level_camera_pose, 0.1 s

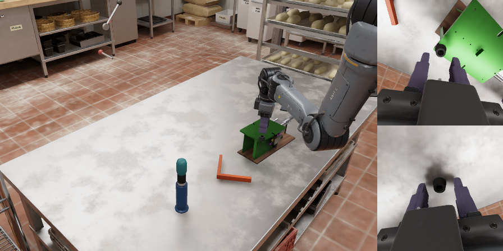R 685 831 1346, 0 100 0, 89 0 46, 46. L 298 684 1082, 0 100 0, 35 0 94, 36. Base. Camera 1616, 1 53 85, 100 -1 0
R671708587500600500589500546046 L574671520500600500535500594036 B500500500

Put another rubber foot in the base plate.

R671709587500600500589500546046
